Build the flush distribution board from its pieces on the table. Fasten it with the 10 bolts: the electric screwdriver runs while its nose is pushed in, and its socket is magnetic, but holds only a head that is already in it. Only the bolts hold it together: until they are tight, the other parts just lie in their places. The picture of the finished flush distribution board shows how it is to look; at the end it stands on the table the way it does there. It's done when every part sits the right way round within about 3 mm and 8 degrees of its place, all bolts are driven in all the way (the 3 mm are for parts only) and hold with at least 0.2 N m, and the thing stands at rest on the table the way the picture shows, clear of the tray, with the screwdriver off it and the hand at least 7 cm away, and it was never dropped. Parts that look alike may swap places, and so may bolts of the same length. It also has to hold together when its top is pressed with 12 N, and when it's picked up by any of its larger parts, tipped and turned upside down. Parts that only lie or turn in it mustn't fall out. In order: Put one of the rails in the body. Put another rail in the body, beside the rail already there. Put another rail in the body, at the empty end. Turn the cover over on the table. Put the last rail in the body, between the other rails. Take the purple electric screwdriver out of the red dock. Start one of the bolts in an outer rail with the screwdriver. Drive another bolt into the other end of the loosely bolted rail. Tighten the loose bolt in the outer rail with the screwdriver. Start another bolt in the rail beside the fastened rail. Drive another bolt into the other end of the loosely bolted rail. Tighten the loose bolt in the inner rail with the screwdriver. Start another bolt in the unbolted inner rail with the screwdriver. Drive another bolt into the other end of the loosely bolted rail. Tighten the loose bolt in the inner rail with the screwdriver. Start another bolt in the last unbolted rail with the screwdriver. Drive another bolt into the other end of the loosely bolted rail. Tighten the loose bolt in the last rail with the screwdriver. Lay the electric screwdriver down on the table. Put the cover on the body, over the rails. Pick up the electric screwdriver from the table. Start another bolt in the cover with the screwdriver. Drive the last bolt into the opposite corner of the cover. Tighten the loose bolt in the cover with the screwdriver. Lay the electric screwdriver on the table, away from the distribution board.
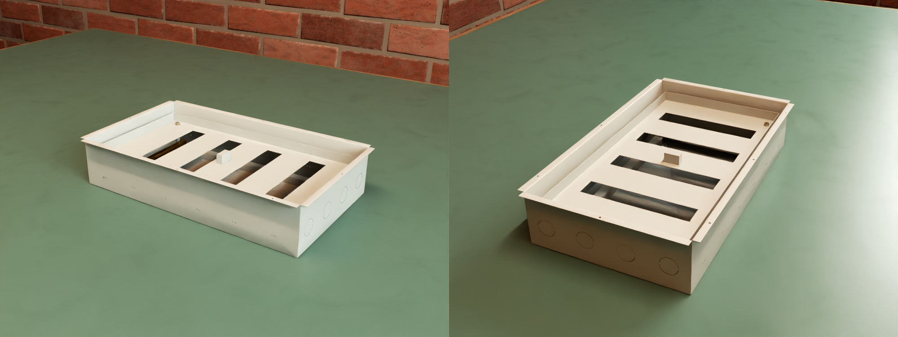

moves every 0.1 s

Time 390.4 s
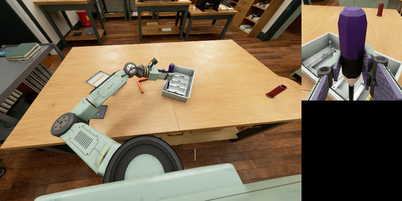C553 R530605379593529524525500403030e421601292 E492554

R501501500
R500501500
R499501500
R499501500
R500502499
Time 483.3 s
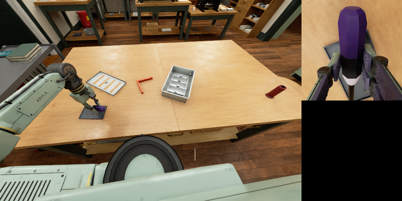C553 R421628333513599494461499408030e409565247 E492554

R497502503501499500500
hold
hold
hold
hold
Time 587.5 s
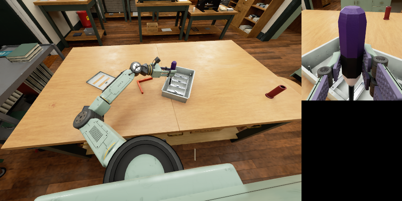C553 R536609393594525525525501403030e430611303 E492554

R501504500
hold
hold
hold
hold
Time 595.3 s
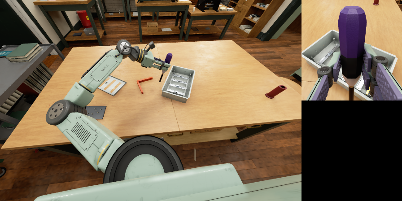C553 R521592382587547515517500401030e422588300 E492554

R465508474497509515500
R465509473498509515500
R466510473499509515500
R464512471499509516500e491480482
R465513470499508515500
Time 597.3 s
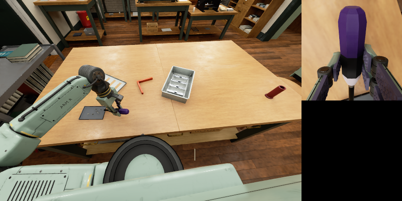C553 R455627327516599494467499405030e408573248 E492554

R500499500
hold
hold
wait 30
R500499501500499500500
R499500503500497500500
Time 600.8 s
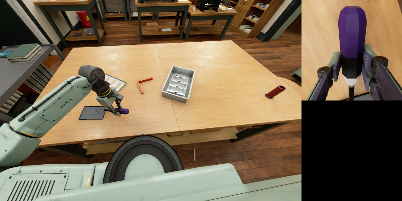C553 R455626327516599494468500405030e408574248 E492554

R498500504500496500500e500496501
R498500505500496500500
R498500505501496500500
R497501504
R495501502500499500500
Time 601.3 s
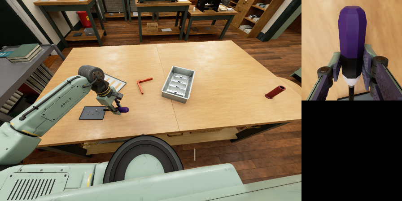C553 R454628329516599496474500403030e408573249 E492554

R495502501
R495502501
R495501502
R496501502
R498501501
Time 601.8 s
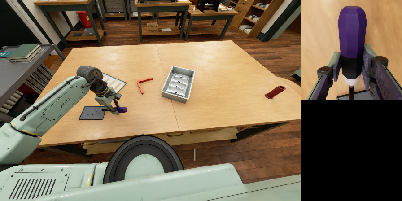C553 R451629330516599495474500403030e408574249 E492554

R499501500
R500499500
hold
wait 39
R498499500
R495500501
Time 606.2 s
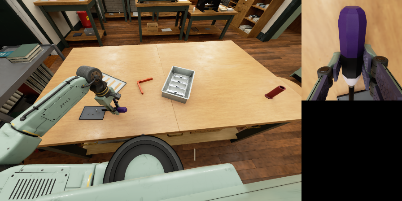C553 R451629330516599496474500403030e408574249 E492554

R493500501
R492500501
R490500502500501500500
R487500502500503500500
R485500502500504499500
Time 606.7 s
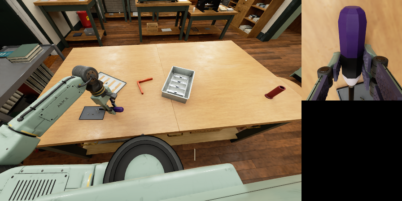C553 R445629331515599495471500404030e408575248 E492554

R483501503500505499500
R481501503499505500500
R481500502499506500500
R484500501500504499500
R487499501500502499500
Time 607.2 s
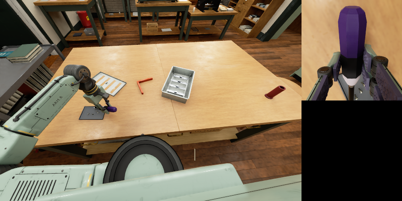C553 R436629332515599494464500407030e408576248 E492554

R487499501
R484500501e500497498
R482500500
R482500499
R481501499
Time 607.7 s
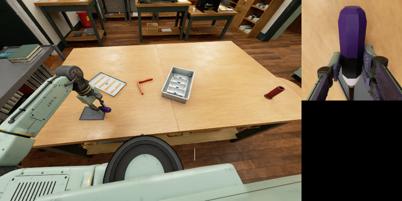C553 R427630332515599494463500407030e408576247 E492554

R481500500
R484500501
R487500501
R493500500
R497500500
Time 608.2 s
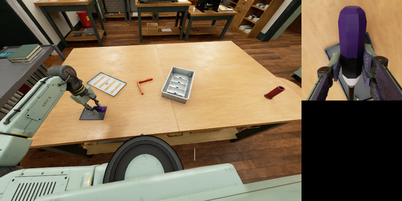C553 R421630333515599494463500407030e408577246 E492554

hold
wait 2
R500500500500501499500
R499500499
R497499499500502499500
hold
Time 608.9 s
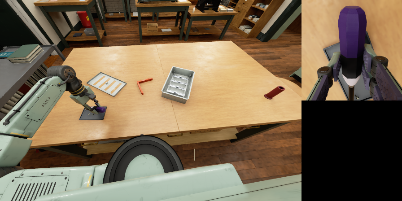C553 R420630332515599494462500408030e408577246 E492554

R498500500
R499500501
R499501501
R499501501
R499501501
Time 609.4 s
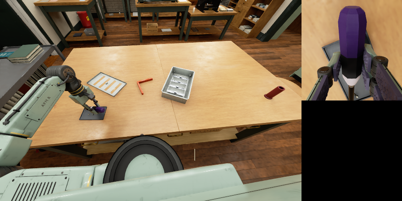C553 R419630332514599494462500407030e408577246 E492554

R499500501
hold
R500500501
R500501502
R500501502500500499500
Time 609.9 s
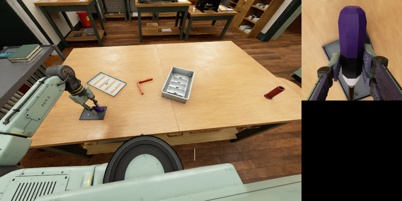C553 R419630333514599493463499407030e408577247 E492554

R500501503
R500501502500500498500
hold
R499501502501500499500
hold
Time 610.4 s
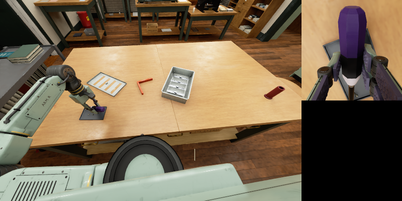C553 R419630333514599494465499407030e408577247 E492554

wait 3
R500500501
R502499500500502499500
R505497499
R510495496
R514493493
R514492491
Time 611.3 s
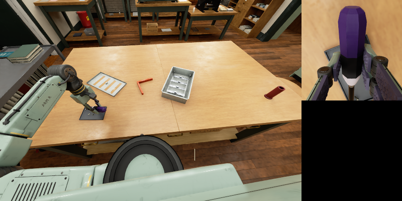C553 R422629332515599493463500407030e408577246 E492554

R512493492
R507496495
hold
hold
R500499500
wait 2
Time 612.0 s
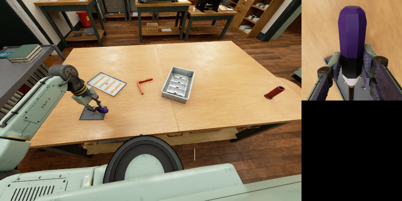C553 R426627329515599493463500407030e409576244 E492554

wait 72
R500498500
R501492498500502500500
R501487495500505500500
R493489485500514500500e502490489
R484495476500524500500e504482481
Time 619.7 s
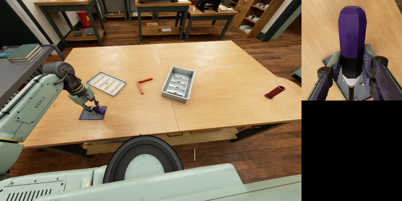C553 R424623325514599491450500414030e409572242 E492554

R476500472500531499500e504485478
R470500473500534500500e505484480
R465502474500536500500e505484482
R464502477500536500500
R461500481500536500500e503497490
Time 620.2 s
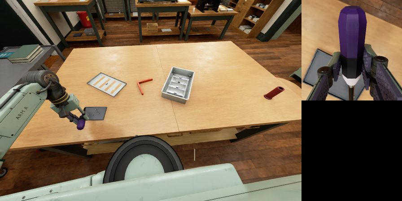C553 R407625312508599485408501460030e411568232 E492554

R460502485500536501500e502498494
R459500490499535501500e503485499
R458499494500536501500e502484502
R459500501500536501500
R460500505500535501500
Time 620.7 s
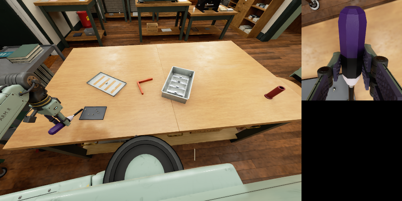C553 R385625308497599483403501523030e412563231 E492554

R461501510500536501500e497503512
R463500513501535501500
R467500516501533501500e496502515
R472501518500531500500
R482503515500522501500
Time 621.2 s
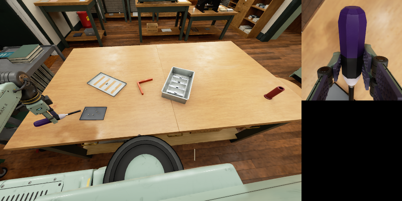C553 R368627315489599488432501573030e410566239 E492554

R490504510501513501500
R496502506501506501500
hold
hold
hold
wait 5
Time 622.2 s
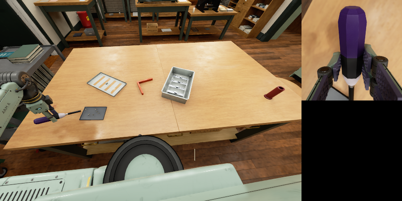C553 R366628317487599490438500578030e410567241 E492554

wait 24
R500500500500501500500
R500500503500502500500
R500500505500504500500
R500499506500504500500
R500499506500504500500
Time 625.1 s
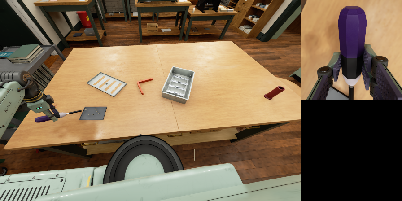C553 R366628319486599490442500581030e409568242 E492554

R501500505500503500500
R503501504
R504502503
R505501503
R504501502
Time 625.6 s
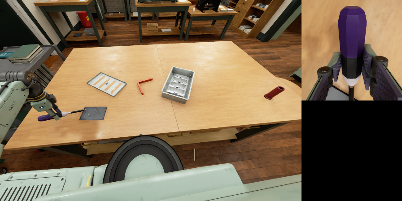C553 R368629321486599490444500583030e409568243 E492554

R503501502
R502501502e500497501
R502501501
R501501500
R500499500
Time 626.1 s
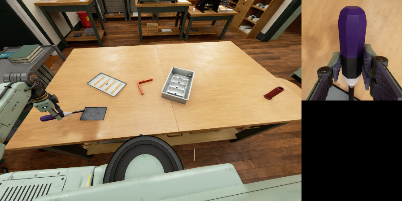C553 R369631322487599491444500583030e409569243 E492554

R499496500
hold
hold
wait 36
R502500501
R504501503
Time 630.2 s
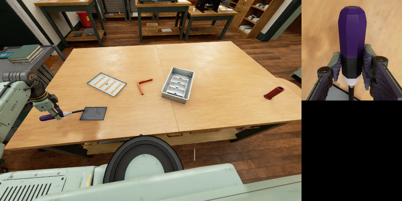C553 R369630322486599490444500583030e409568243 E492554

R505502504
R506501504
R508499505
R510499507
R509499507500501500500
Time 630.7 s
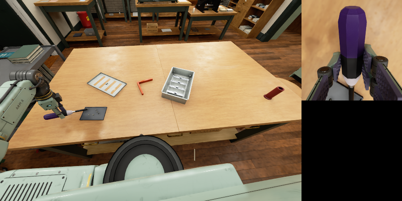C553 R372631325486599490444500583030e409569245 E492554

R507499507500502500500
R502499510500506500500
R498499514500512500500
R496498515500513500500
R497498512500512500500
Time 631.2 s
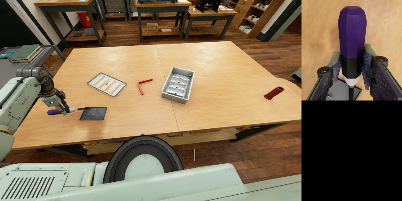C553 R373631330485599492456500590030e409569249 E492554

R503499508501508500500e500497503
R509500503
R514499500
R516499500
R518499500
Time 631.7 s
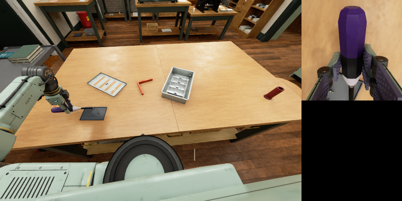C553 R378631333484599494463499593030e409569248 E492554

R518499500
R518499500
R518499500
R518500500e500496499
R519500500
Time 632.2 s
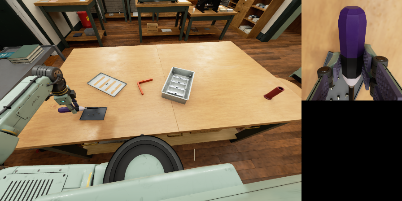C553 R387631333484599494462500593030e409569247 E492554

R519499500
R518500500
R516500500
R513499500
R508499500499500500500
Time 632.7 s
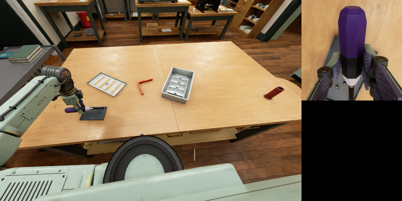C553 R396631333485599494462500593030e409568246 E492554

hold
hold
hold
hold
hold
R501499502
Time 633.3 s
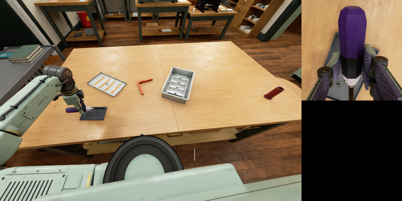C553 R397631333485599493462500593030e409568246 E492554

R502500503500501500500
R502500503
R503500502
R503501502
R503501502
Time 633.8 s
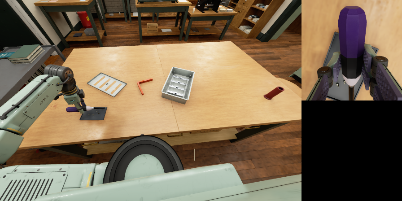C553 R397631333484599493463501593030e409568247 E492554

R503501502
R503501503501501500500
R503501504
R502501504501501500500
R502501504500502500500
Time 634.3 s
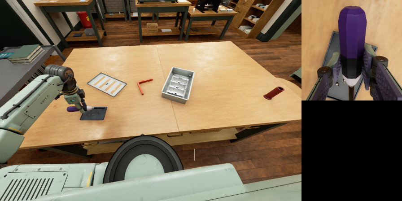C553 R398631334484599494466501594030e409569248 E492554

R502501504500502500500
R502501505501502500500
R502501504501502500500
R502500504501502500500
R502500504
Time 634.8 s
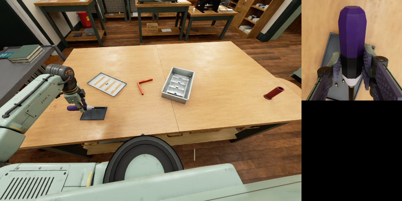C553 R397631335484598494470501595030e409569248 E492554

hold
hold
R503501502501500500500
hold
hold
R502500501501498499500
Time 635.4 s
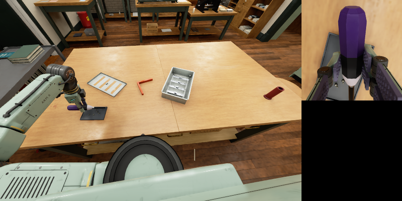C553 R397631336483598494471501596030e409569249 E492554

R502498496501494499500e501496496
R500496492501491500500
R494494492
R487492492
R485493491
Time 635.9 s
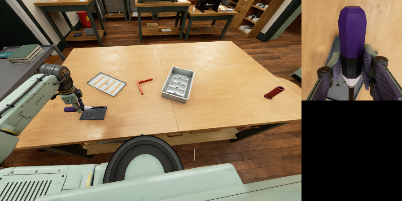C553 R395629332484599494463500593030e409567246 E492554

R488494492
R493496495
hold
hold
hold
hold
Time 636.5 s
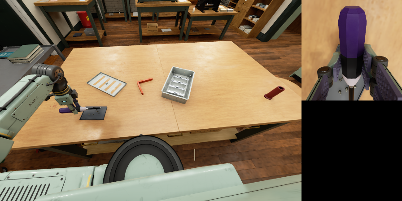C553 R392627330484599494462500593030e409566244 E492554

hold
hold
hold
hold
hold
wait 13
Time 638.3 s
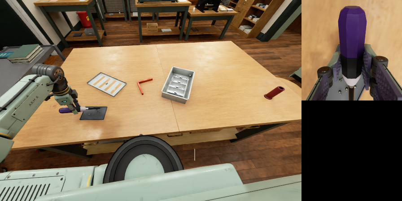C553 R392627330484599494462500593030e409566244 E492554

hold
hold
hold
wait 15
R500498500
R500491501
